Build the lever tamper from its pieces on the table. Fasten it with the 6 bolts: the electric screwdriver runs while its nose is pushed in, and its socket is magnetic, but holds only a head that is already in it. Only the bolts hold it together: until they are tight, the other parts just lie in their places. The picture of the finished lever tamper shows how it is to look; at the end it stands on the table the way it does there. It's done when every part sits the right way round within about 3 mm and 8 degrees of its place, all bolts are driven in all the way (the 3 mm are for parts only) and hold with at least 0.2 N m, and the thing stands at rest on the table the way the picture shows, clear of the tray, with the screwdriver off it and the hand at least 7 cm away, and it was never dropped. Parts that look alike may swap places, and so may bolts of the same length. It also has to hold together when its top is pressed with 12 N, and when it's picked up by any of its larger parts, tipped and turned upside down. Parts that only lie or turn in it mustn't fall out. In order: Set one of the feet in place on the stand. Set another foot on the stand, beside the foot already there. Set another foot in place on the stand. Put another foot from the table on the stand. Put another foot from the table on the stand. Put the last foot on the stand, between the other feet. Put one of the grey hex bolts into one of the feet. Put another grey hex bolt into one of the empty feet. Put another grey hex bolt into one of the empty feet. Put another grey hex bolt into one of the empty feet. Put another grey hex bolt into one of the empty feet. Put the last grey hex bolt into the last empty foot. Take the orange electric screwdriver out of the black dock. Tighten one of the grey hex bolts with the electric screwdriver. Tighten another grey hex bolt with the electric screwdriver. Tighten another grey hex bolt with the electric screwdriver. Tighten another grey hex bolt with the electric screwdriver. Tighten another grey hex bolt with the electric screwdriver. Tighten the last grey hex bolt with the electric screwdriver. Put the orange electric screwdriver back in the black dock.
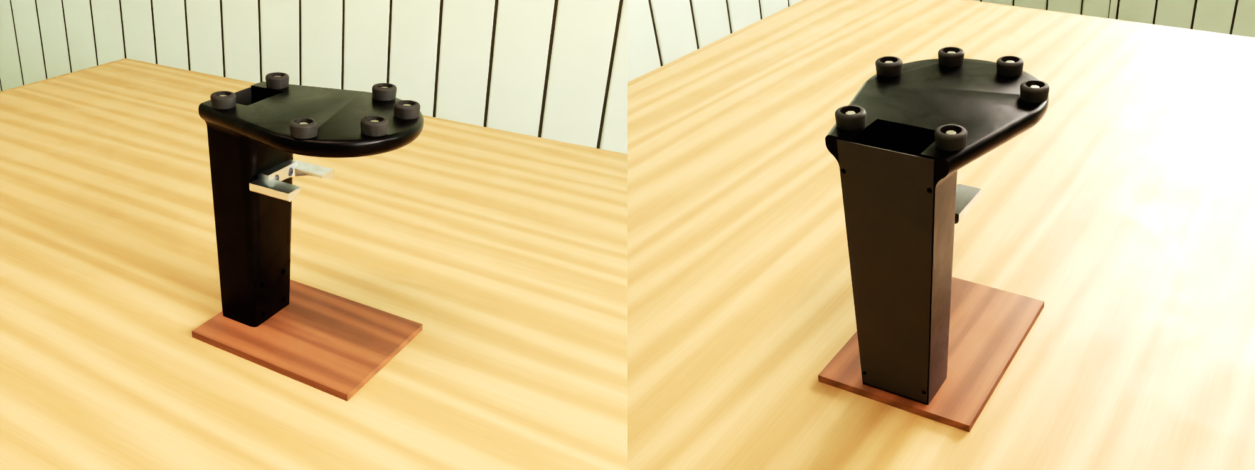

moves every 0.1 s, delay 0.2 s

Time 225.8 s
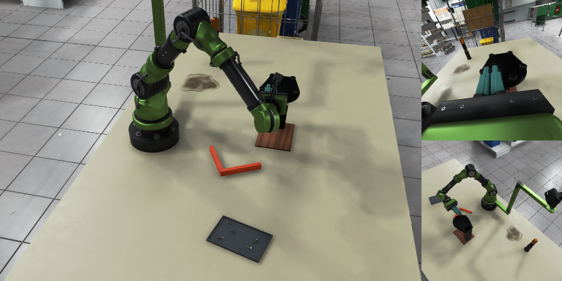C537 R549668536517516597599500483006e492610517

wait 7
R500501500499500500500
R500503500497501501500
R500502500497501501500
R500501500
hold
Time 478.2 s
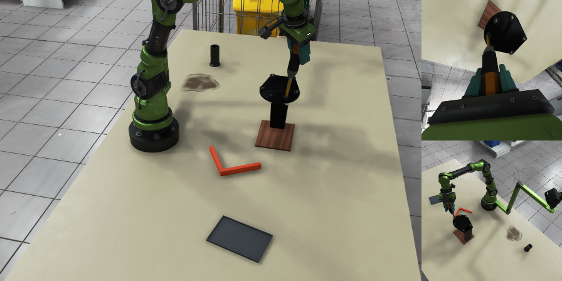C537 R567641531524593528450487586035e478597535

R500504499
hold
R501501499
R501500499
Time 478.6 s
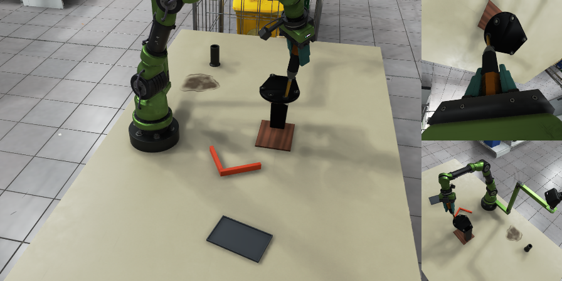C537 R567641531524593528450486586035e478597535

R500499499
R500499499
hold
hold
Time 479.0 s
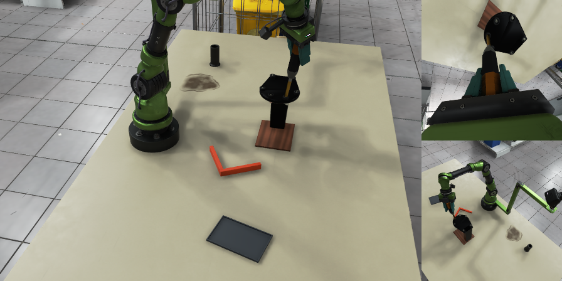C537 R567641531524593529450486586035e479597535

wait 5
R500501500
R499502501498500499500
R497503502497500498500
R496503504496500498500
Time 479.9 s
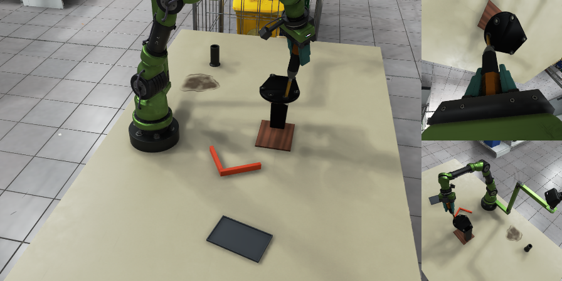C537 R567641531524593528450487586035e478597535

R496503506495500497500
R495502506494500497500
R496502506495500497500
R497502505496500497500
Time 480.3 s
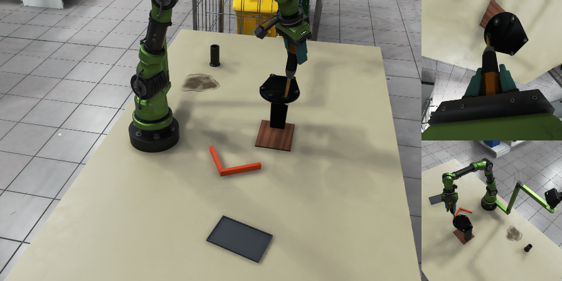C537 R565641533529593522450495586035e473595539

R497502503
hold
hold
R500503500
